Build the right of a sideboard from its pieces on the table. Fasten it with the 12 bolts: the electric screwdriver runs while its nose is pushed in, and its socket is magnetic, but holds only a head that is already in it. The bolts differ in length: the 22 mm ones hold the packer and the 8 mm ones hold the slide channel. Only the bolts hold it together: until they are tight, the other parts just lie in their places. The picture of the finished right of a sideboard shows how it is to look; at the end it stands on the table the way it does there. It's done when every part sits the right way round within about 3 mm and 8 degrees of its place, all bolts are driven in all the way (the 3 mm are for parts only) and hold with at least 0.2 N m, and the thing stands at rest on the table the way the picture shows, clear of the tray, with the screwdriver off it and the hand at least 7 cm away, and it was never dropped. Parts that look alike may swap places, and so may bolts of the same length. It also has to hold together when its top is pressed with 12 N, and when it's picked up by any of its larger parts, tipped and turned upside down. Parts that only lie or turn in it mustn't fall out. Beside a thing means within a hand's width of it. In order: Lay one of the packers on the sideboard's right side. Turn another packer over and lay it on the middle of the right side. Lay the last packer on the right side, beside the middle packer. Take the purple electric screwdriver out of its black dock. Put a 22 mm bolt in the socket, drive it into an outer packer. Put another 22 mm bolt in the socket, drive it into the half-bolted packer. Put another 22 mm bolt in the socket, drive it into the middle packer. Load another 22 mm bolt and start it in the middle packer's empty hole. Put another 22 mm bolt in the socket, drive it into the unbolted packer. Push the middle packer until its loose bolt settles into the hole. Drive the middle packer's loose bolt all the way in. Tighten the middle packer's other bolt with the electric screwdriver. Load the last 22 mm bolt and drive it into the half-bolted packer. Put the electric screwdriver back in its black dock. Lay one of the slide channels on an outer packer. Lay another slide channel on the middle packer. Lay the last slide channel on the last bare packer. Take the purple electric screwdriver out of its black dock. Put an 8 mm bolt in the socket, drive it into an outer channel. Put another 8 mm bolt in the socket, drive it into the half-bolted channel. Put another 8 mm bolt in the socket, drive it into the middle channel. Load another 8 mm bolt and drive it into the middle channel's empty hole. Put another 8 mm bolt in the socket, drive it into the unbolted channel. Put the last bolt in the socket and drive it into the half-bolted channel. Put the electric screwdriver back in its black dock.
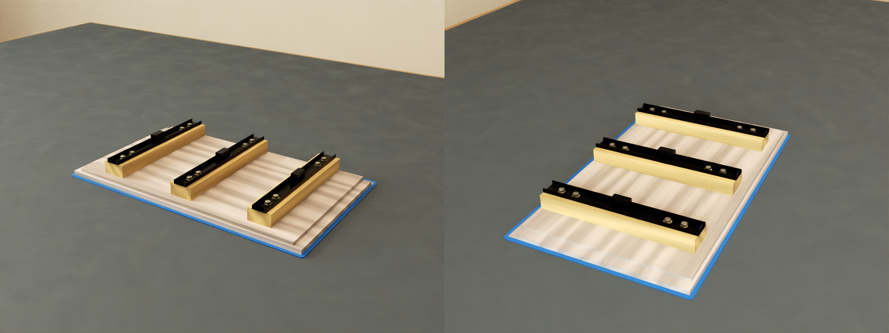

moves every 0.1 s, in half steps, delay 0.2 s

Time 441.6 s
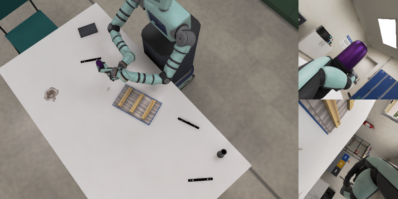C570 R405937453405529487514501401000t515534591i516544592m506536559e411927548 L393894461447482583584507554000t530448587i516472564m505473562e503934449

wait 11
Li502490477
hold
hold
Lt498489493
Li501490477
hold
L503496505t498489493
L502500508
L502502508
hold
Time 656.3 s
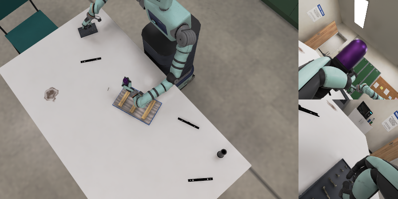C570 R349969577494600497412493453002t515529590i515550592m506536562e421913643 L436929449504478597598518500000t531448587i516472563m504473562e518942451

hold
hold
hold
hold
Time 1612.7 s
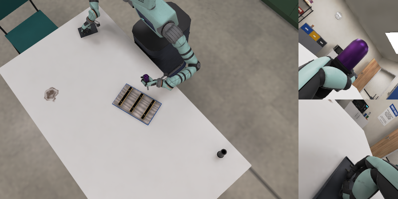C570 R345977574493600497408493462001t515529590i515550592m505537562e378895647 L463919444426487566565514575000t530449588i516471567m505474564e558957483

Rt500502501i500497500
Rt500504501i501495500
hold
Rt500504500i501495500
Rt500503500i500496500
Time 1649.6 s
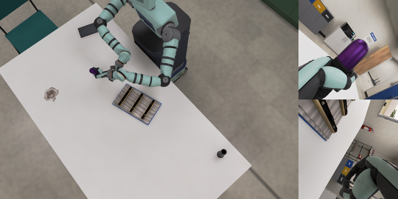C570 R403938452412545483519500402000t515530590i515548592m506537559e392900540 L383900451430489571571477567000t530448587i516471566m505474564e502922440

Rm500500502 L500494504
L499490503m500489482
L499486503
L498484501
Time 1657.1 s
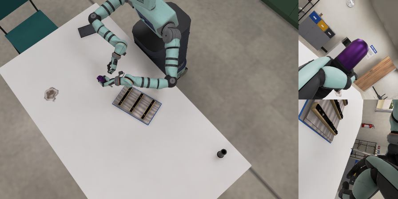C570 R400936469427567488514498401003t515528590i515551592m506537562e381900550 L395903435420490559560493580000t530448587i516471566m505474564e513926441

R438500581503510457500t500501500 L552544450485482513500
R436500582503512457500 L547544457486484512500m500489483
R435502585502514460500 L534542471491488508500
R438504586501514465500 L518540487495492503500m501489483
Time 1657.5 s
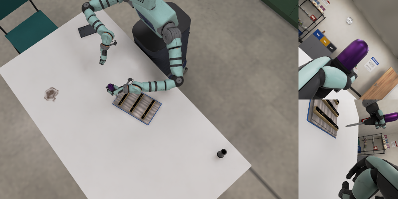C570 R385938489456589495503496400002t515529590i515550592m506537562e366900578 L408915421413487547546510588000t530448587i516471566m504474563e527933445

R441508586500516468500 L508536498
R443514585499518470500 L504526502i501492476
R444518584500520475500 L502514503500500500500
R447520585499520478500 L502502503
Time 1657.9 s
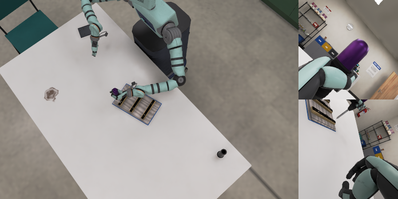C570 R373940507479598498491496401002t515529590i515550592m506537562e362899602 L411923419411487545543513589000t530448587i516471566m505474563e529935446

R450522586498522480500 Lt498489494
R449524589498524485500e520482583
R451528588499526489500i500499500
R454528586498528492500 L501496502
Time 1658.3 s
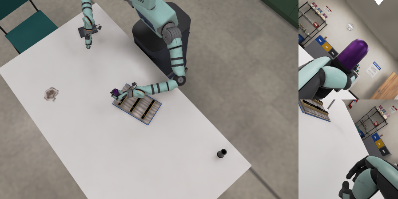C570 R361946526493600499473497404001t515529590i515550592m506537562e366897623 L411924419412486545543513589000t530448588i516471566m505474563e529936446

R458528584497528495500
R460530584498530497500
R463532585497530499500 Lt498488492
R463534585498530501500
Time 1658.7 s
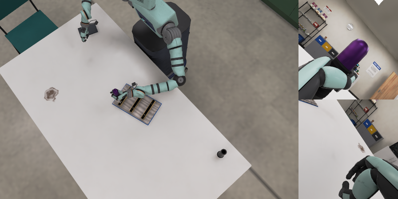C570 R351953545498600498453497412001t515529590i515549592m506537562e373892638 L411924419412486545543513589000t530449588i516471566m505474563e529936446

R462534583499532503500
R461532582499532503500
R462532583498532501500
R466532586498532501500
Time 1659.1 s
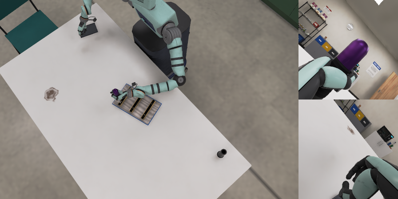C570 R344960561497600497435495424001t515529590i515549592m506537562e378888645 L411924419412486545543513589000t530448588i516471566m505474563e529936446

R470528577499528503500
R474520560499522503500
R483512539501514502500
hold
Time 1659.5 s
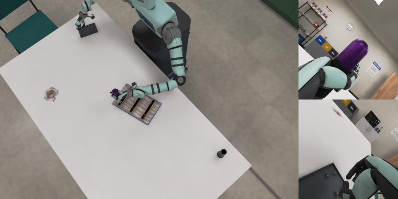C570 R336967578495600496420494440001t515529590i515549592m506537562e382884650 L411924419412486545543513589000t530448588i516471566m505474563e529936446

R500498504
hold
hold
hold
hold
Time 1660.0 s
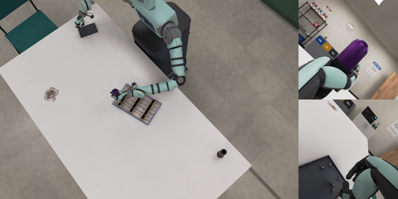C570 R334969582494600497418494444001t515529590i515549592m506537562e383883650 L411924419412486544543513589000t530448588i516471566m505474563e529936446

hold
hold
hold
hold
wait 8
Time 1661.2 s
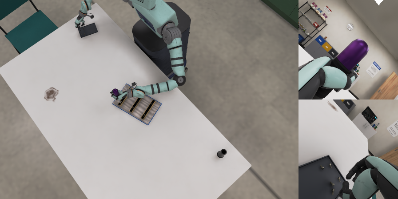C570 R334969582494600497418494444001t515529590i515549592m506537562e383883650 L411924419412486544543513589000t530448587i516471566m505474563e529936446

hold
hold
hold
Lt498488492
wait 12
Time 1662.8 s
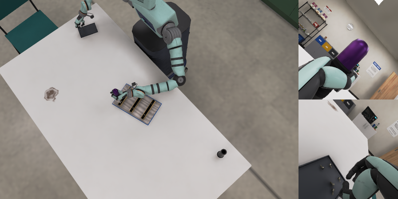C570 R334969582494600497418494444001t515529590i515549592m506537562e383883650 L411924419412486544543513589000t530448587i516471566m505474563e529936446

hold
hold
hold
hold
hold
hold
Lt498489493
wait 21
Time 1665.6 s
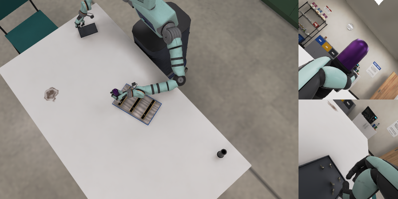C570 R334969582494600497418494444001t515529590i515549592m506537562e383883650 L411924419412486544543513589000t530448587i516471566m505474563e529936446

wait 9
Lm500488483
hold
hold
hold
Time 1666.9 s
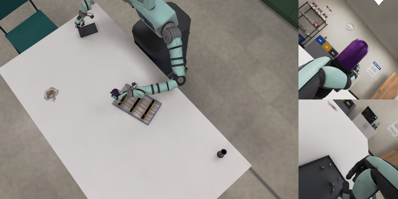C570 R334969582494600497418494444001t515529590i515549592m506537562e383883650 L411924419412486544543513589000t530448587i516471566m505474563e529936446

hold
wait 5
L500500504
L498510505
L498512505
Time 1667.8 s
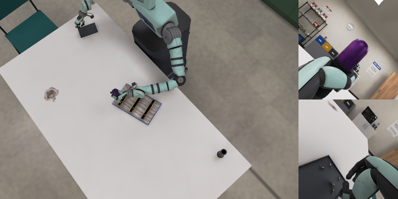C570 R334969582494600497418494444001t515529590i515549592m506537562e383883650 L411925420412486544543513589000t530448587i516471566m505474563e529936446

L499508503
L501504502
hold
hold
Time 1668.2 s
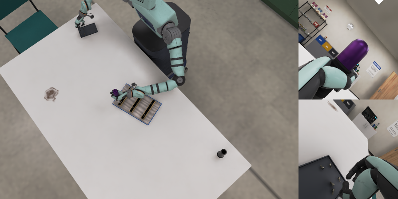C570 R334969581494600497418494444001t515529590i515549592m506537562e383883650 L410928420412486544543513589000t530448587i516471566m505474563e528937447

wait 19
Lt499489493
hold
hold
hold
Lt498489493
hold
hold
hold
Lm500488484
hold
hold
hold
hold
Lm500489483
hold
hold
hold
L502496503
L503500505t497489493
L503502505
L502500503
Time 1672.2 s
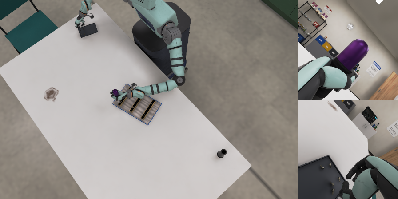C570 R334969582494600497418494444001t515529590i515549592m506537562e383883650 L410928420412486544543513589000t530448587i516471566m504474564e528937447

L501500502
Lt498489493
L503500501
hold
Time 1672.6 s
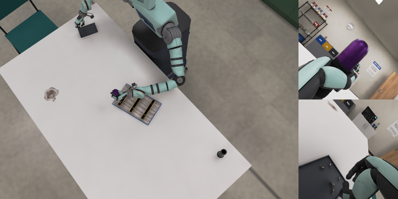C570 R334969582494600497418494444001t515529590i515549592m506537562e383883650 L410929420412486544543513589000t530448587i516471566m504474564e528938447

L501496502
hold
hold
hold
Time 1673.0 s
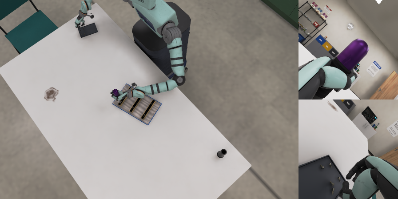C570 R334969582494600497418494444001t515529590i515549592m506537562e383883650 L410929421411487545543513589000t530448587i516471566m504474564e528937447

hold
hold
hold
Lm501489482
hold
hold
Lt499489493
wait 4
Lm500489483
Lt498489493
hold
hold
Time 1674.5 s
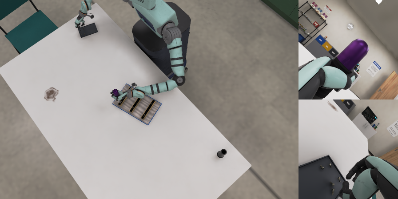C570 R334969582494600497418494444001t515529590i515549592m506537562e383883650 L410929420412486545543513589000t531448587i516471566m505474564e528937447

hold
L502496503
L503496505
L503496505
Lm500489482
L504498502
L503500501
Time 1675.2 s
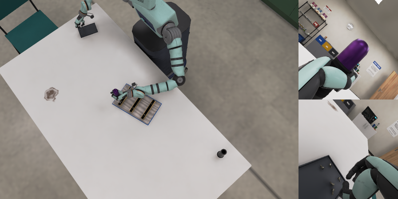C570 R334969582494600497418494444001t515529590i515549592m506537562e383883650 L410929421412487545543514589000t530448587i516471566m505474563e528938447

L502500499
L501502497
L502504499
L503496501499500498500
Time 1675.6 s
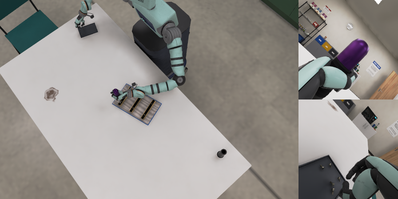C570 R334969582494600497418494444001t515529590i515549592m506537562e383883650 L410930421412487545543514589000t530448587i516471566m505474563e528937447

L502494499500500500500
Lt497489493
L503498501
hold
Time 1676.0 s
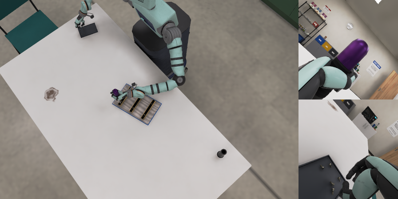C570 R334969582494600497418494444001t515529590i515549592m506537562e383883650 L410929421412487545543513589000t530448587i516471566m505474563e528937447

hold
Lt498489493
hold
hold
hold
hold
hold
Lm499489483
Li500492476
hold
Lm500489483
hold
hold
hold
hold
hold
Li501492476m501489483
Lt499489493
hold
hold
hold
hold
hold
Lt498489493
hold
Lm500489483
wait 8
Lt497489493
hold
hold
hold
hold
Lm499489483
hold
Lt498489493
hold
Lm500489483
hold
hold
hold
hold
Lm501489483
hold
hold
hold
hold
Li500492476
hold
hold
hold
hold
hold
Lt499489493m500489483
hold
hold
Li501492476
hold
Lt498489493
hold
hold
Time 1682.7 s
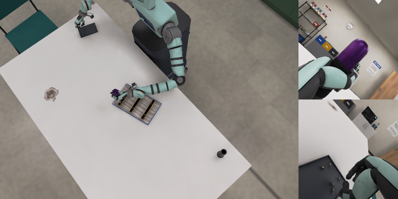C570 R334969582494600497418494444001t515529590i515549592m506537562e383883650 L410929421412487545543514589000t531448587i516471566m505474563e528937447

L503494501
L503490501
L501490502
L500492504501500502500
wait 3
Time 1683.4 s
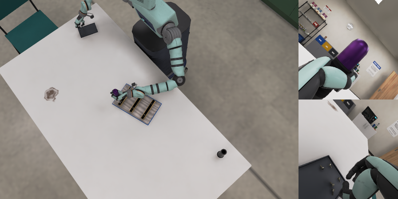C570 R334969581494600497418494444001t515529590i515549592m506537562e383883650 L410929421412486545543513589000t531448587i516471566m505474563e528938447

hold
hold
hold
Lt497489493
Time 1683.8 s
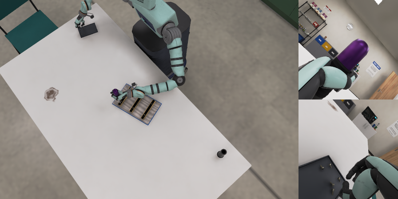C570 R334969581494600497418494444001t515529590i515549592m506537562e383883650 L410929421412486545543514589000t530448587i516471566m505474563e528938447

hold
Lm500488483
hold
hold
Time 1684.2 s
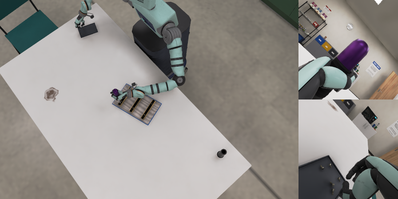C570 R334969582494600497418494444001t515529590i515549592m506537562e383883650 L410929421412486545543514589000t530448587i516471566m505474563e528938447

hold
hold
Lt498489493
hold
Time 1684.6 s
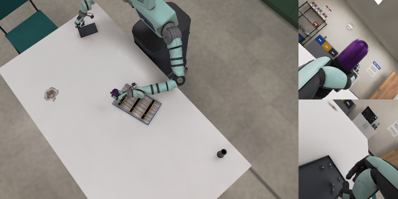C570 R334969582494600497418494444001t515529590i515549592m506537562e383883650 L410929421412486545543513589000t530448587i516471566m505474563e528938447

hold
hold
hold
hold
